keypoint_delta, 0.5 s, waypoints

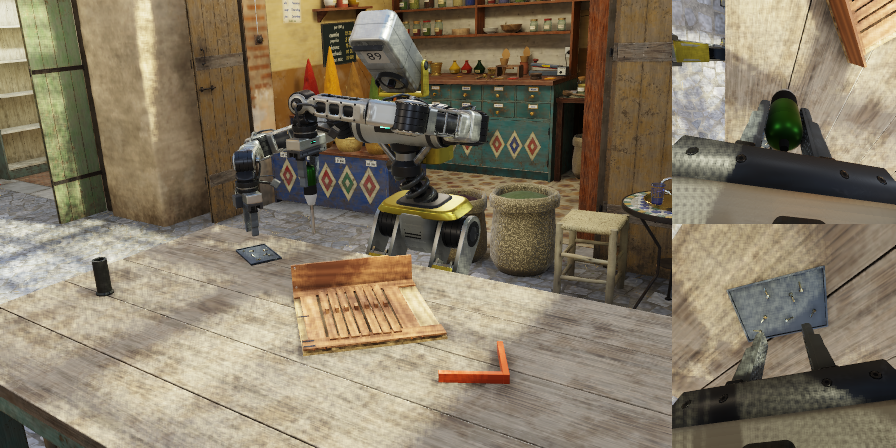R -287 592 1845, 0 100 0, 45 0 -89, 44. L -97 418 1703, 1 100 1, -60 1 -80, 36. Base. Camera 677, -2 30 95, 100 6 0

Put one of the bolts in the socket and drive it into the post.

R517548486509500470487500534 L500499500506500508494500492 B500500500
